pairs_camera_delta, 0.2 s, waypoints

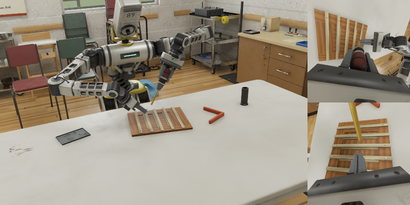R -51 42 1563, 69 50 52, 39 34 -85, 2. L 50 -123 1526, -42 90 16, -89 -37 -25, 36. Base. Camera 734, -5 -92 -39

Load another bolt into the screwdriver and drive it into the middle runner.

R: position x=+0 y=+1 z=+0 rotation rx=+0.0 ry=+0.1 rz=+0.1 grip=-2 | L: position x=-2 y=+10 z=+16 rotation rx=-1.0 ry=-1.1 rz=+4.1 grip=-36 | base forward=+0 left=+0 turn_left=+0.0
